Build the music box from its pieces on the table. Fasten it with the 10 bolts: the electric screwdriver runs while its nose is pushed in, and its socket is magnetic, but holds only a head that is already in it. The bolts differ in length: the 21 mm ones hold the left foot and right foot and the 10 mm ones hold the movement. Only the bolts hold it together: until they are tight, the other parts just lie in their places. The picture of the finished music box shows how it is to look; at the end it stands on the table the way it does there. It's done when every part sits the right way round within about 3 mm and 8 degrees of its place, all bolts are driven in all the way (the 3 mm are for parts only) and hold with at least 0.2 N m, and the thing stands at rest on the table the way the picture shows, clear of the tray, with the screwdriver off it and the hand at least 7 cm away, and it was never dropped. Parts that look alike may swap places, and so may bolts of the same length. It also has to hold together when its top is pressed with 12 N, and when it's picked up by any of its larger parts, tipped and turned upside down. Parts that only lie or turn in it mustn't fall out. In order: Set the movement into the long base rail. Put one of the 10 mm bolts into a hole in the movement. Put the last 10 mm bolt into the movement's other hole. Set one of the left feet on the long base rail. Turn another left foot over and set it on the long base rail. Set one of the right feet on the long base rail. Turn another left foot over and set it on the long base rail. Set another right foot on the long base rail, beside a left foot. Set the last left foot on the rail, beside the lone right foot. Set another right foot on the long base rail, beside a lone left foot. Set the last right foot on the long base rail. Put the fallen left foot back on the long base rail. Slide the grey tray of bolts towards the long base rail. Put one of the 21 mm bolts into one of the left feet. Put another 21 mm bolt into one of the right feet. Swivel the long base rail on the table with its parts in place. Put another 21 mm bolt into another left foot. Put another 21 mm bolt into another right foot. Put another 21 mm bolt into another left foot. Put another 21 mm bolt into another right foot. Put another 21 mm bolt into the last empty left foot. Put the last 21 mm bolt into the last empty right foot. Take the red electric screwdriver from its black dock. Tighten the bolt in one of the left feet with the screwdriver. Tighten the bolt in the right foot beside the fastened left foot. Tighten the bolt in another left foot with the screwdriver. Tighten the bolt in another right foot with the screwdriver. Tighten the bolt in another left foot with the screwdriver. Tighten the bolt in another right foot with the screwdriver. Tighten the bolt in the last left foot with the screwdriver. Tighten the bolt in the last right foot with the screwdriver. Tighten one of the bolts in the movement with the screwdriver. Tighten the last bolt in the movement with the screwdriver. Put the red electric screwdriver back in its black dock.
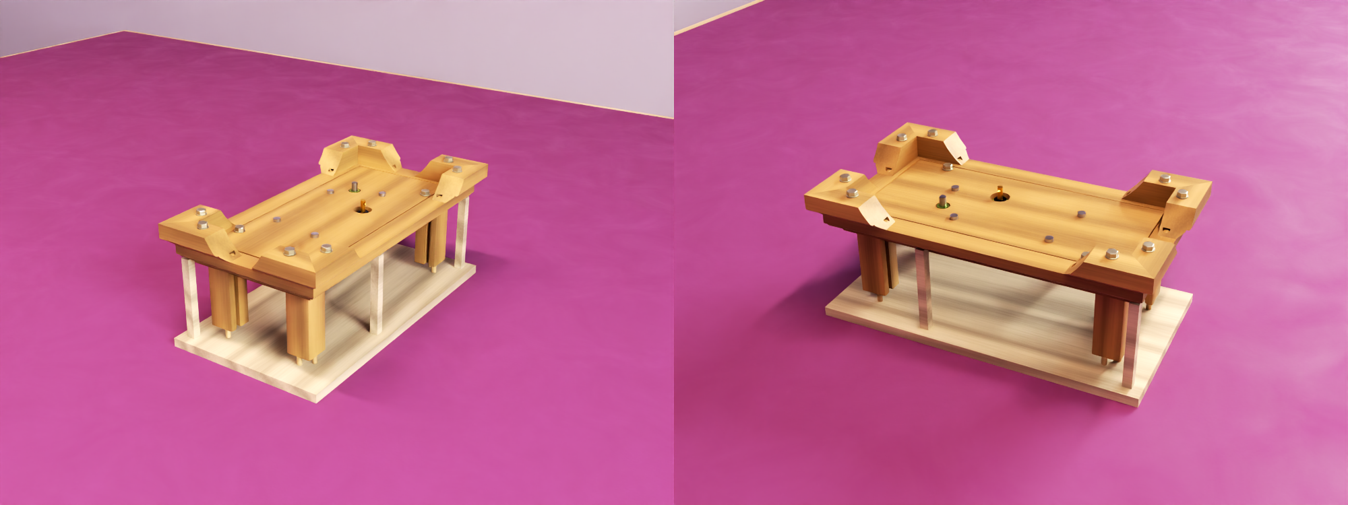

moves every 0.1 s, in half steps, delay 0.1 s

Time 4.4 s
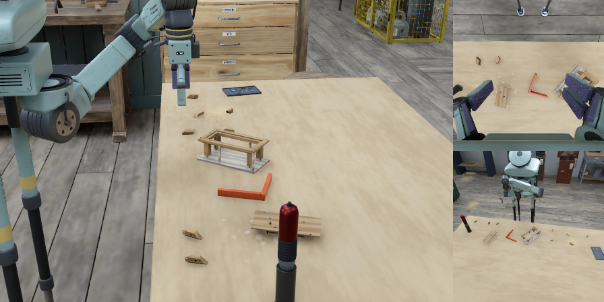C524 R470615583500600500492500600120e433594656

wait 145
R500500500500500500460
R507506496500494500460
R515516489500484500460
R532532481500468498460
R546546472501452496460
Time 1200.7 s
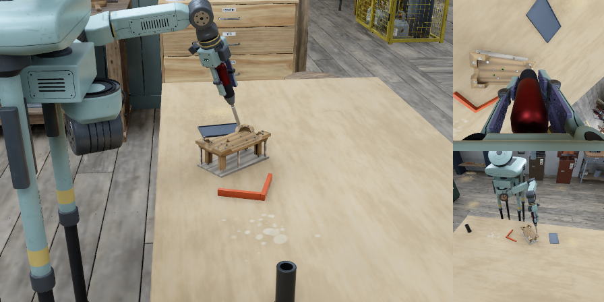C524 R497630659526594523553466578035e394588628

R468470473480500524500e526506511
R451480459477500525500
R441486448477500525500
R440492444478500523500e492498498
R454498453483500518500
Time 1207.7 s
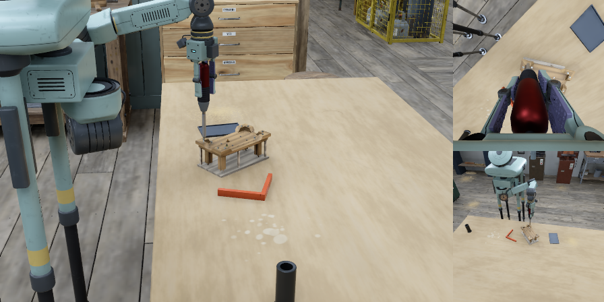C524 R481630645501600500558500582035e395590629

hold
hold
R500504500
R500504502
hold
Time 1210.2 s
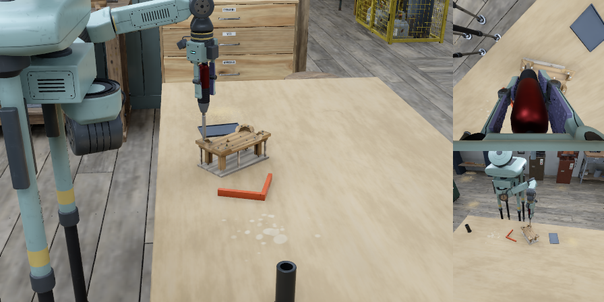C524 R481631645500600500558500581035e394588628

hold
hold
hold
hold
hold
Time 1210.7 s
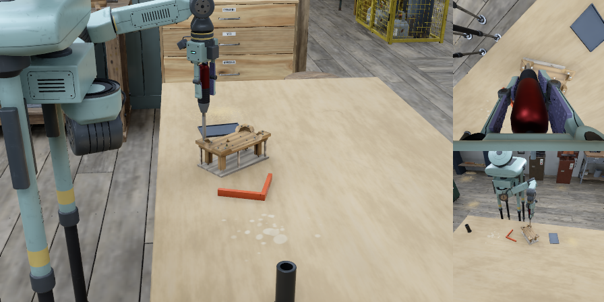C524 R481631645500600499558500581035e394589628

hold
hold
hold
hold
hold
hold
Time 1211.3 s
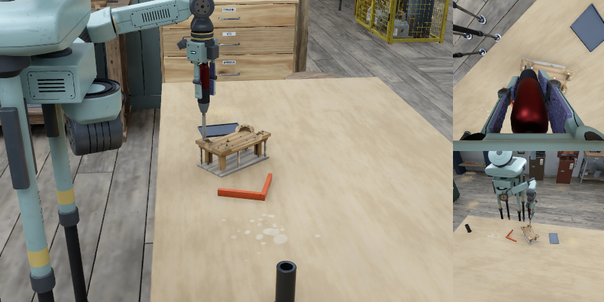C524 R481631645500600499558500581035e394589628

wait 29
R500508500
R498514501
R498520501
R498522500
R500524500
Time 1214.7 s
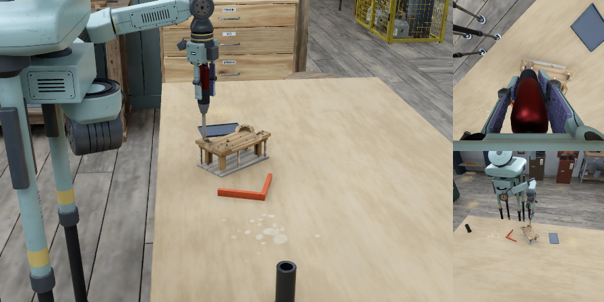C524 R481632645501600500558500581035e394589628

hold
hold
R500524502
hold
hold
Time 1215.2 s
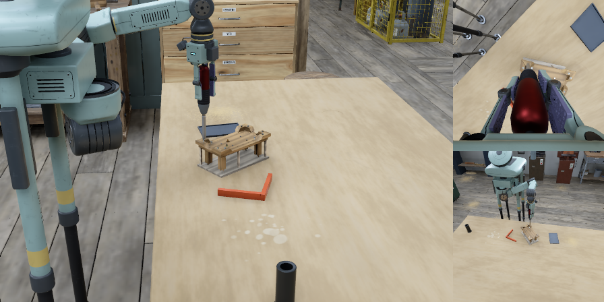C524 R481632645501600500558500581035e394589628

hold
R500524502
hold
R500524500
hold
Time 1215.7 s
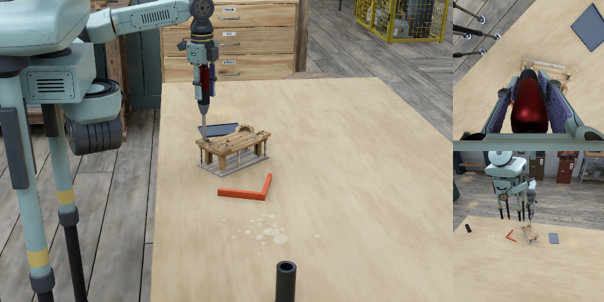C524 R481632645501600500558500581035e394589628

R500524500
hold
hold
hold
R500524500
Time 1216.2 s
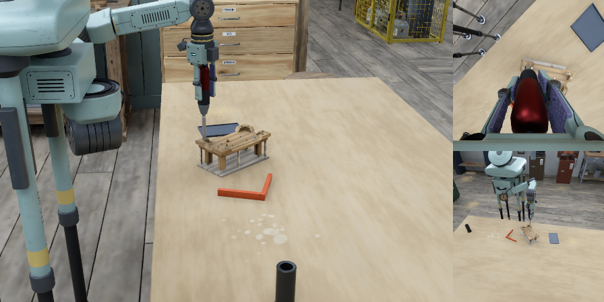C524 R481632645500600500558500581035e394589628

hold
hold
R500524502
hold
R500526500
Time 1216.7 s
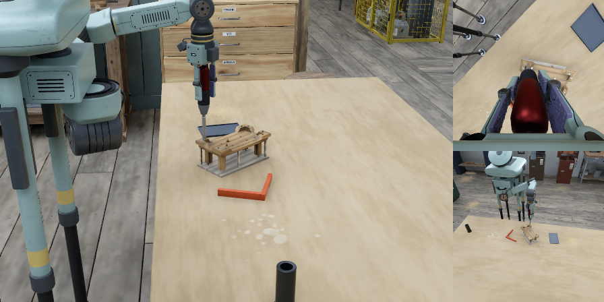C524 R481633645500600500558500581035e394589628

hold
hold
hold
hold
R498526501
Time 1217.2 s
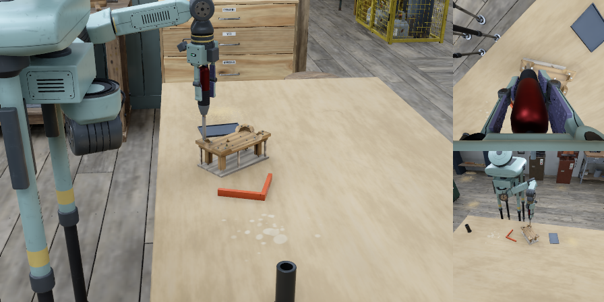C524 R481633645500600500558500581035e394589628

hold
hold
hold
hold
R500520500498502501500
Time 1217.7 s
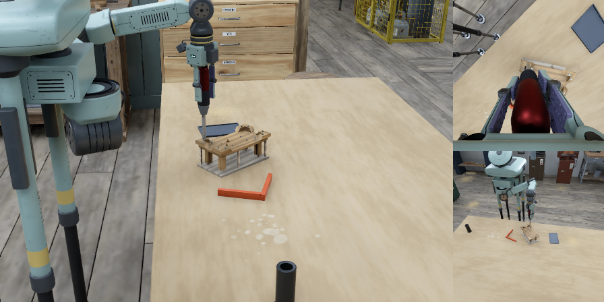C524 R481634645501600500557499582035e394589628

hold
hold
hold
hold
hold
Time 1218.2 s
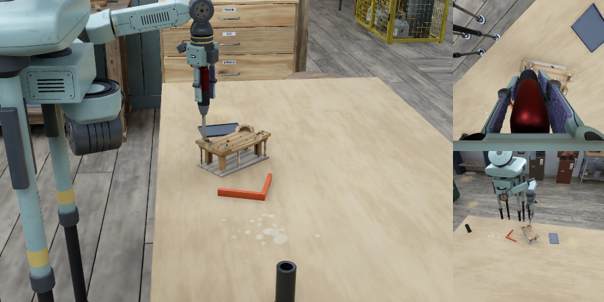C524 R481634645501600500558499581035e394589628

hold
hold
hold
hold
hold
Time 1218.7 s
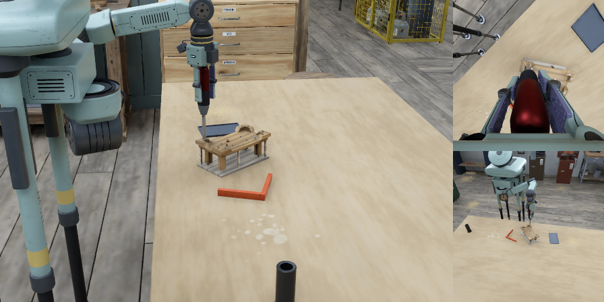C524 R481634645501600500558499581035e394589628

hold
hold
hold
hold
R500520500
R500518500
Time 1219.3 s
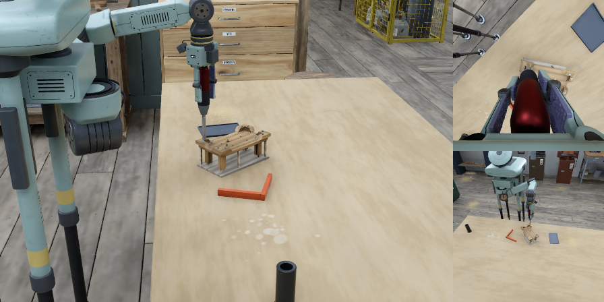C524 R481634645501600501558499581035e394589628

hold
hold
hold
hold
hold
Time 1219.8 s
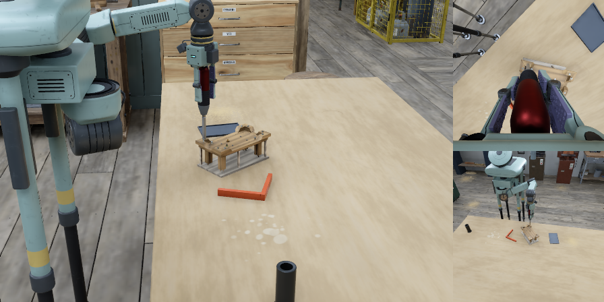C524 R481634645501600501558499581035e394589628

hold
hold
hold
hold
hold
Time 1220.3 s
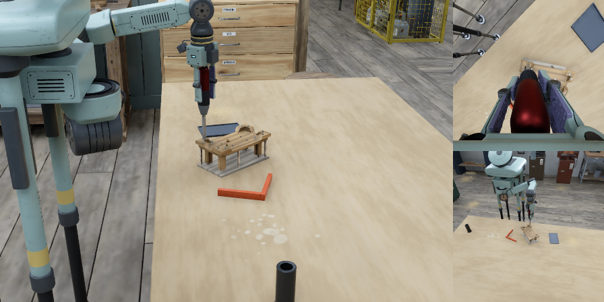C524 R481634645501600501558499581035e394589628

hold
hold
hold
hold
hold
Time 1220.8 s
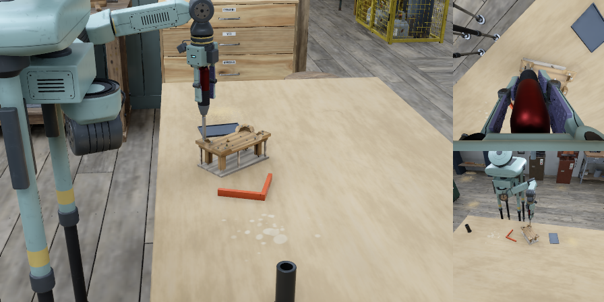C524 R481634645501600501558499581035e394589628

hold
hold
hold
hold
hold
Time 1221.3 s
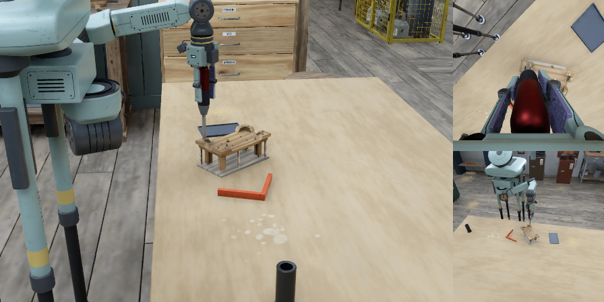C524 R481634645501600501558499581035e394589628

hold
hold
hold
hold
hold
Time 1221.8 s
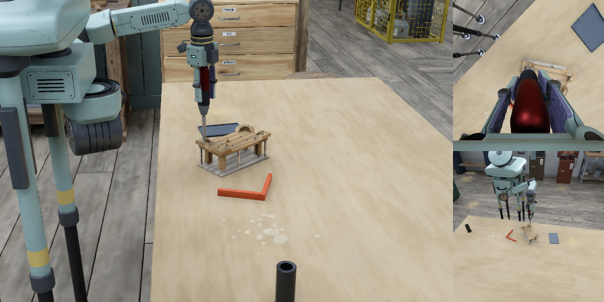C524 R481634645501600501558499581035e394589628

hold
hold
hold
hold
hold
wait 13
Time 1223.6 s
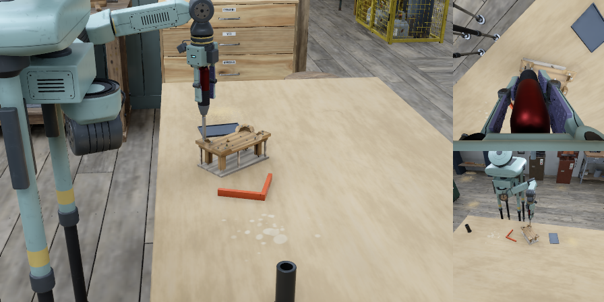C524 R481634645501600501558499581035e394589628

hold
hold
hold
hold
hold
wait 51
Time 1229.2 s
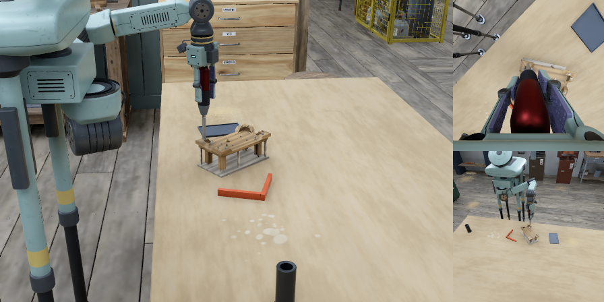C524 R481634645501600501558499581035e394589628

hold
hold
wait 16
R500514502
R500506502
R499500496502500500500
